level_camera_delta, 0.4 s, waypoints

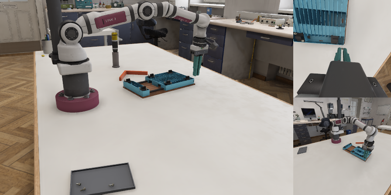R 239 360 1197, -4 100 6, 83 0 56, 6. Camera 1186, 0 38 93, 100 0 0

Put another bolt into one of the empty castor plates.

R495503514503498502498
